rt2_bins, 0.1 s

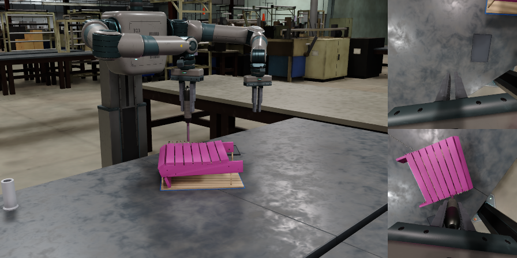R 509 -75 249, 0 0 -100, -92 -38 0, 30. L 505 379 180, 0 0 -100, -48 -88 0, 12. Base. Camera 1766 -1172 582, -72 65 -24, 67 74 -1

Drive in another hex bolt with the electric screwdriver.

0 128 128 128 128 128 128 254 128 128 128 128 128 128 231 128 128 128
